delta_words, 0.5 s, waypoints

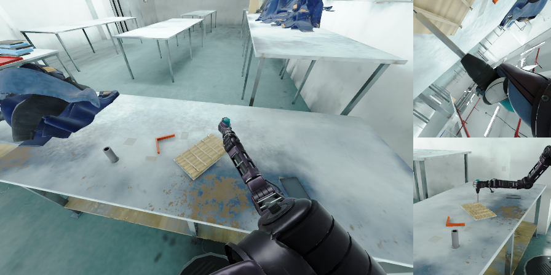R 125 509 631, 51 4 86, -86 7 50, 0, tips 14 38 101, 17 44 104, 4 39 101, -10 40 101, -23 52 92. Base. Head -34 44. Camera 693, 0 70 71, 100 0 0

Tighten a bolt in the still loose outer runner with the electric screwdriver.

R up 1 tipaway 0t503519491i499480489m500501500r500501500l500499499 B500500500 E498500
